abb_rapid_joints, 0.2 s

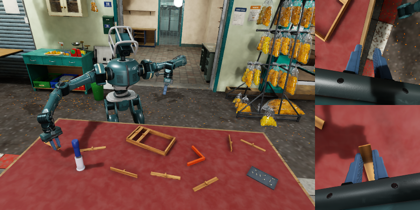R joints 80 65 -93 47 -76 74 -52, 495 -587 822, 12 12 -99, 53 -85 -4, 20. L joints 123 54 -106 108 -64 84 -66, 425 206 1042, 4 -18 -98, -88 46 -12, 24. Torso joints 340. Base. Camera 1588 -427 1625, -79 39 -47, 43 90 3
T_ROB_R: MoveAbsJ [79.8,64.6,-93.0,46.9,-75.8,73.9,-52.0], vmax, fine, tool0;
T_ROB_R: g_MoveTo 19.5;
T_ROB_L: MoveAbsJ [122.5,54.1,-106.2,108.4,-64.4,84.4,-65.9], vmax, fine, tool0;
T_ROB_L: g_MoveTo 23.7;
Set_torso [340.3];
Set_base [0.0,0.0,0.0];

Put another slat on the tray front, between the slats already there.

T_ROB_R: MoveAbsJ [82.1,64.6,-90.6,48.1,-72.0,80.4,-51.8], vmax, fine, tool0;
T_ROB_R: g_MoveTo 0.0;
T_ROB_L: MoveAbsJ [117.0,52.0,-101.7,104.9,-61.4,75.1,-71.2], vmax, fine, tool0;
Set_base [0.1,0.0,0.0];
